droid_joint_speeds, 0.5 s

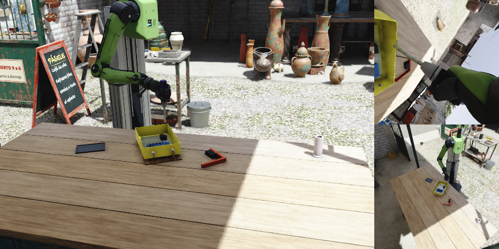R joints -17 25 110 -16 -69, 504 -311 1019, 80 -58 -14, 55 82 -17, 0, tips 37 65 102, 19 35 72, 5 34 71, -9 30 67. Torso joints 861. Base. Camera 1752 -1647 1590, -60 71 -37, 77 63 -3

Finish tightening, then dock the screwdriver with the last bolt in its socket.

[0.04, -0.16, -0.33, 0.30, -0.17, 1.00, 0.000, 0.000, 0.000, 0.000, 0.000, 0.000, 0.000, 0.000, 0.000, 0.000, 0.000, 0.000, 0.000, 0.000, 0.000, 0.000]
